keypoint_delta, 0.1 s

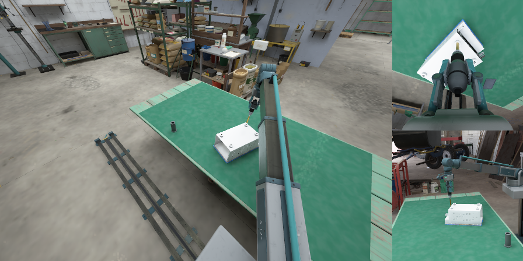R 376 509 715, -1 100 0, 97 1 -23, 29. Base. Head 44 46. Camera 811, 0 72 70, 100 0 0

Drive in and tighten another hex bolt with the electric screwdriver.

R497496495529501494471501508
